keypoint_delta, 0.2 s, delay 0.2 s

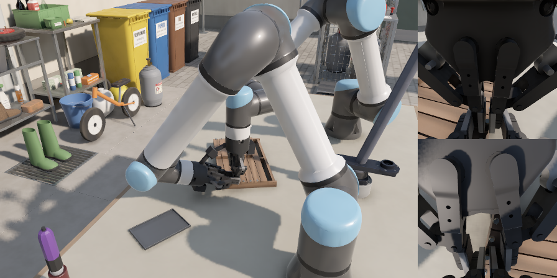R 78 642 955, -1 100 1, -26 -1 96, 5. L 60 646 949, 88 34 32, 34 0 -94, 31. Camera 1454, -1 47 88, 100 2 0

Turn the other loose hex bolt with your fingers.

R502519501501500504502500495 L499500501490498528511499469
